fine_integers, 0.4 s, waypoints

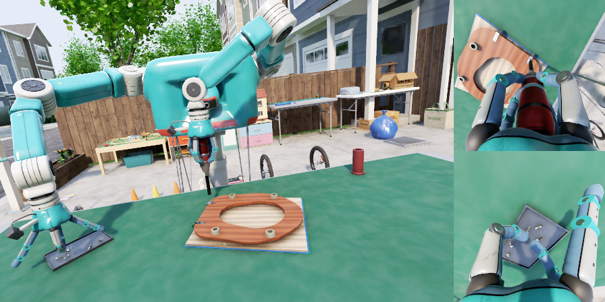R 468 -428 32, -1 2 -100, -88 -48 0, 9, tips 0 -11 111, 94 0 111, 0 11 111, -96 0 109. L 331 -33 177, -1 -2 -100, -50 -87 2, 28, tips 0 24 122, 17 0 122, 0 -18 123, -24 0 122. Base. Camera 1055 -23 382, -96 8 -25, 12 99 -12
46799,-42783,3171,-26902,15928,253,942,0,-1147,11120,9363,0,11087,0,1135,11122,-9597,0,10883,33144,-3309,17678,30158,-8032,-60,2766,0,2352,12199,1733,0,12222,0,-1754,12252,-2395,0,12172,0,0,0

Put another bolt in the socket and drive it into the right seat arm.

46755,-42686,352,-26914,15913,253,950,0,-1127,11123,9693,0,10765,0,1153,11088,-9654,0,10859,33158,-3240,19091,30158,-8035,-71,1298,0,-646,10304,-1770,500,9516,100,1838,9463,1805,400,8772,-8,0,0
